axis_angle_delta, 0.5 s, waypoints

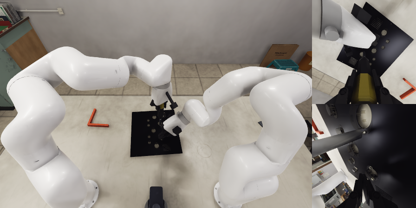R 351 -35 42, -26 70 -67, -14 -71 -69, 6. L 438 -24 203, 0 0 -100, -60 80 1, 33. Camera -82 0 806, 66 0 -75, 0 -100 0

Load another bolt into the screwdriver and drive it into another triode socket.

right position: -0.1 0.1 -0.4; rotation: -0.40 0.86 -0.30 0.6
left position: 0.0 0.0 -0.5; gripper: 0.0
